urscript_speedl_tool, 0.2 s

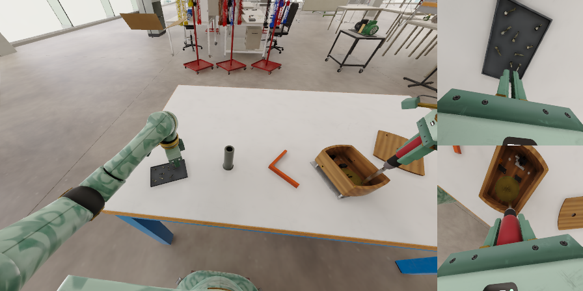R 540 332 264, 0 100 0, 58 0 81, 35. L -175 502 358, -1 100 0, -42 0 91, 7. Base. Head 6 48. Camera 1298, 0 74 67, 100 0 0

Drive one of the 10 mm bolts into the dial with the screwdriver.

speedl(in_tool([-0.004, -0.002, -0.009, 0.00, 0.00, 0.00]), a=5) # right
rq_move(197) # right
speedl(in_tool([0.000, 0.000, 0.000, 0.00, 0.00, 0.00]), a=5) # left
rq_move(236) # left
set_base([0.000, 0.000, 0.00])
set_head([0.00, 0.00])
